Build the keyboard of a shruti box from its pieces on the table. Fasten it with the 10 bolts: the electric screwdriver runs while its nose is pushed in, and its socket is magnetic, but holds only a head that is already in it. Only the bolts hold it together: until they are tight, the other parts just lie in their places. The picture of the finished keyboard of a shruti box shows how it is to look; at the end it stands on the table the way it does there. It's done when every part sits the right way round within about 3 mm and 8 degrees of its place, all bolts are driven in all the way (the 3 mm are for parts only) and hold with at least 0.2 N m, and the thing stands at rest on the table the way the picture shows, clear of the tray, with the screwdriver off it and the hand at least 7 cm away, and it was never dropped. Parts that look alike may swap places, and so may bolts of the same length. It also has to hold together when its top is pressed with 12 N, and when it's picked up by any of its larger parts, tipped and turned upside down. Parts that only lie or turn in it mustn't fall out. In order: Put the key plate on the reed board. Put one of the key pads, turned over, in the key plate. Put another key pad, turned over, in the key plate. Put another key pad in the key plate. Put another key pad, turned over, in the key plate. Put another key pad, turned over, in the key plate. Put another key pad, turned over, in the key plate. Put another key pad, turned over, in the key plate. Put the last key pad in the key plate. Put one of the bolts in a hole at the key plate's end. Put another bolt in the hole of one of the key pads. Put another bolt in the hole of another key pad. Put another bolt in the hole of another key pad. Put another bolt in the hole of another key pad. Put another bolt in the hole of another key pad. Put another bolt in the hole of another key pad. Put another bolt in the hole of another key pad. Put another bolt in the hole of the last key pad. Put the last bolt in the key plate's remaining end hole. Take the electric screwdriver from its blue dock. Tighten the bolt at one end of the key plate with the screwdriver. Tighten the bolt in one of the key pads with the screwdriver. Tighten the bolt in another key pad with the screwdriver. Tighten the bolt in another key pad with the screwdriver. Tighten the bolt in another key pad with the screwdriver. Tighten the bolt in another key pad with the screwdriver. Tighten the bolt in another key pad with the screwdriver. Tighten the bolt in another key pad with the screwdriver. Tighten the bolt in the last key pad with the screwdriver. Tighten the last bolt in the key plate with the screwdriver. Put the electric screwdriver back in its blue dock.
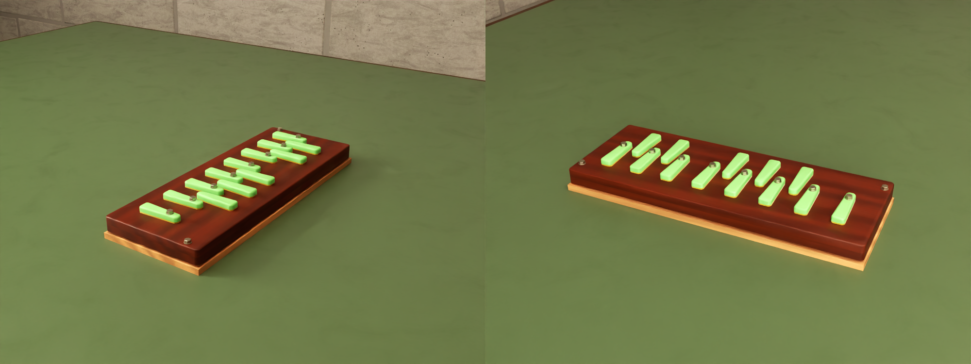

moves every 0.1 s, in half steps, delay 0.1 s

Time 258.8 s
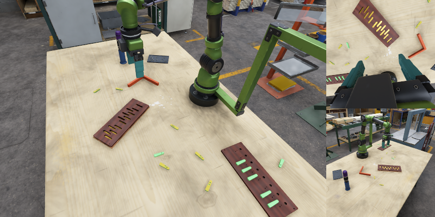C546 R473598397500600500458500591094e543536429

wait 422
R500500500500500500464
R505500496500496500500
R513498491500492500500
R531498478500484500500
R548500468500476500500
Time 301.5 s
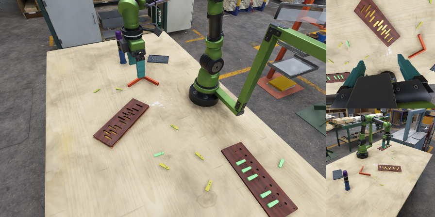C546 R475598395500600500454500589081e544536429

R563504457500470500500
R572506450500466500500
R579510445500466500500
R579514445500468500500
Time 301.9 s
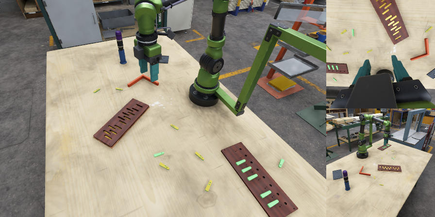C546 R491599384500600500433500574058e552535431

R577516446499470498500
R577516446499472498500
R577518446500472500500
R579520445500472500500
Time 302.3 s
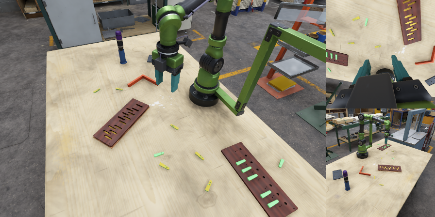C546 R505602375500600500420500560058e556535433

R577520446500474500500
R578522448499474498500
R580526447499474498500
R580526447500474500500
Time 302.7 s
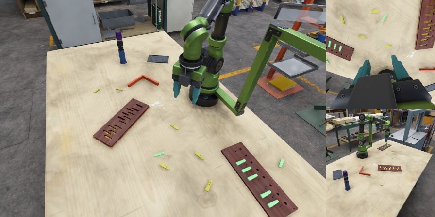C546 R522607363500600500410500543058e557535432

R577528446500472500500
R577528446499472498500
R576530445499474498500
R576532445500474500500
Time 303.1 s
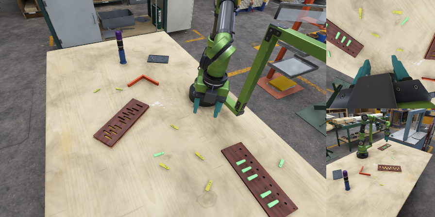C546 R541614350500600500402500522058e553535424

R575534446500474500500
R574536449499474498500
R574538449499474498500
R574540449499474498500
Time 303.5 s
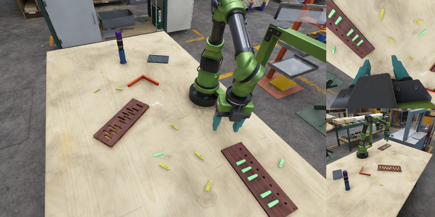C546 R557621339500600501400500503058e549539412

R571544451498474501500
R568548454498474501500
R566552455499474498500
R564558456499474498500
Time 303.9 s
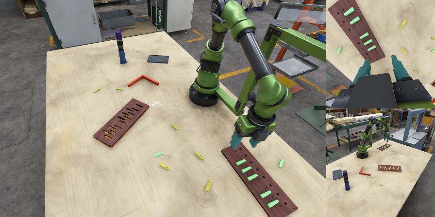C546 R572632329500600501401500484058e548545397

R558562461500474500500
R549566465500476500500
R539566472499478498500
R529564479497482500500
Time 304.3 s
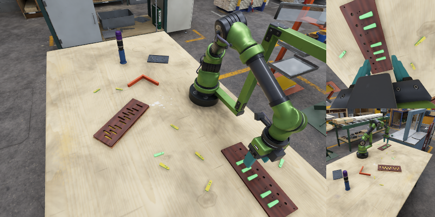C546 R582644322500600501405500468058e550552386

R519556486497488500500e494534465
R511546492500494500500
R506532495500496500500
R503520498
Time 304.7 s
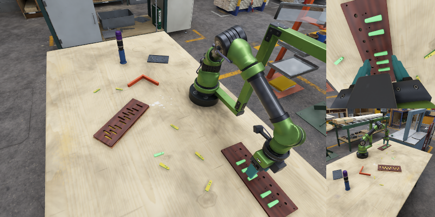C546 R586655320500600501408500461058e550560378

R500510500
R500504500
hold
hold
hold
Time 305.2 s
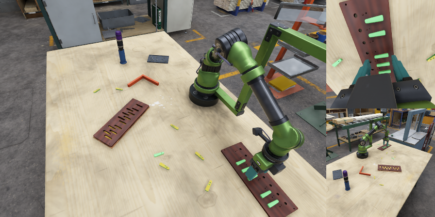C546 R586657319500600500408500460058e551561377

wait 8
R500502500
R499508498
R499516498
R499522498
R497526500
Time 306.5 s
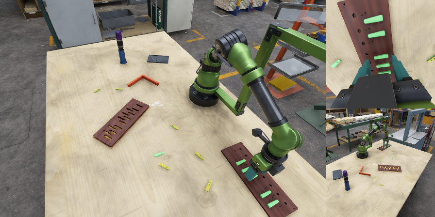C546 R586658319500600500408500460058e551562376

R498524501
R500518500
R502512499
R499508498
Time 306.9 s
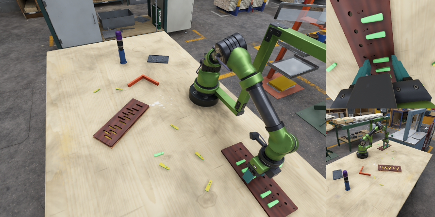C546 R585663319500600500408500460058e551564375

hold
hold
R500500500500500500460
R500500500500500500460
R500500500500500500460
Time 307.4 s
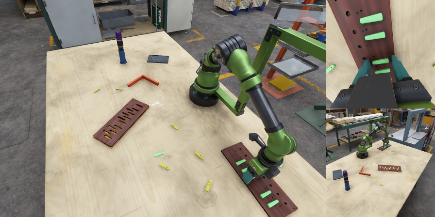C546 R585664319500600500408500460058e551564374

hold
R500500500500500500460
R500500500500500500490
R500500500500500500490
R500500500500500500490
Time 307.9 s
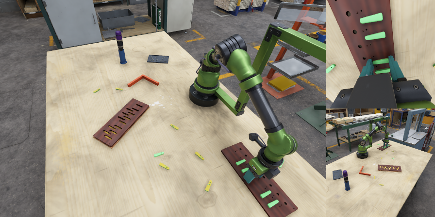C546 R585664319500600500408500460043e551564374

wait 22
R500496500
R498488501
R492476503500504500500
R477462506500508500500
R459452512500512500500
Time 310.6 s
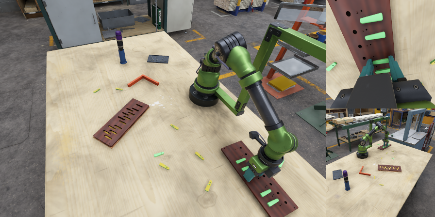C546 R584661320500600500408500462043e550563375

R442450519500516500500
R427454526500520500500
R416464531500522500500
R410474533500520500500
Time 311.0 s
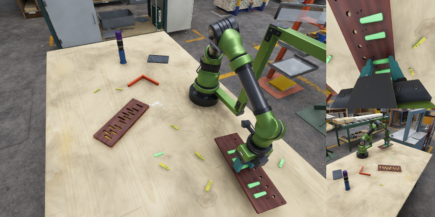C546 R571651324500600500404500474043e545555384

R409480534502518499500
R409484534503518500500
R410486536501518502500
R410490536500518500500e473484542
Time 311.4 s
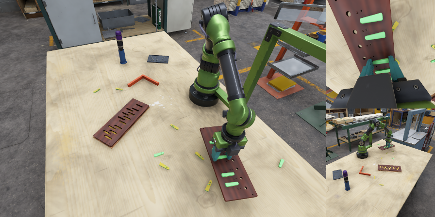C546 R551647331500600500401500487043e539549394

R410492536500518500500
R409494538500516500500
R409494541500516500500
R407496542500516500500
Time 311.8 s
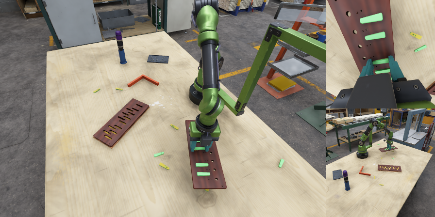C546 R532646339500600500400500500043e534545403

R408498544503516500500
R410500546501516502500
R411500547500516500500
R413500551500518500500
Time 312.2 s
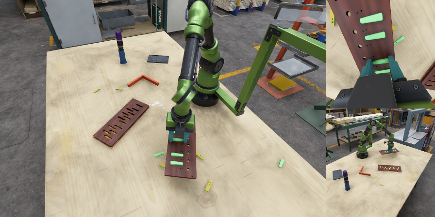C546 R513645349500600500401500512043e530544410

R413502551500518500500
R416504551500516500500
R417506553500516500500
R417508553501518502500
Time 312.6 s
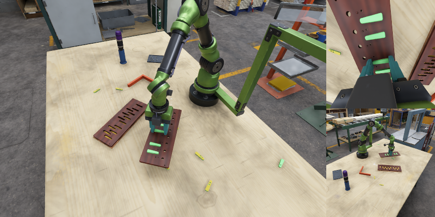C546 R494646360501600500403501524043e526544415

R420510553501518502500
R421512555500518500500
R424516555500520500500
R430522553500520500500
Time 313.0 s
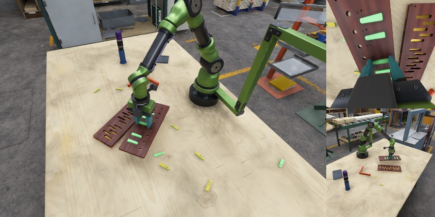C546 R475649372501600500408501538043e519547419

R440524546500518500500
R451522535500516500500
R465520523500512500500
R481514514500508500500
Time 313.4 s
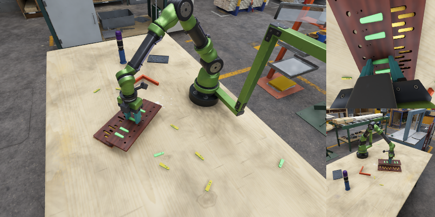C546 R465654380501600500413501549043e512550420

R492508506
R498504501
hold
hold
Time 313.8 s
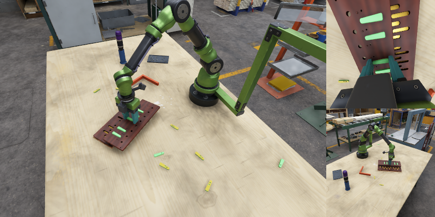C546 R463655381501600500414501550043e511551420

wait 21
R498498501
R492500506
R481502511
R465504520
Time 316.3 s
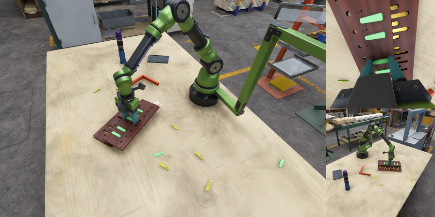C546 R462656382501600500414501550043e511551420

R454506526
R454508528
R457508526
R466508522
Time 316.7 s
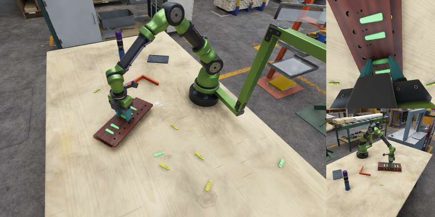C546 R452657388501600500414501550043e506556422

R478508514501500502500
R487506507
R494504502
hold
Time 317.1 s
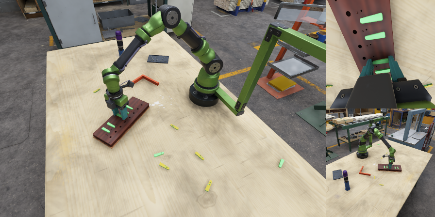C546 R449659390500600500414500550043e504557423

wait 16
R501500502
R501502502
R500502500
R500504500
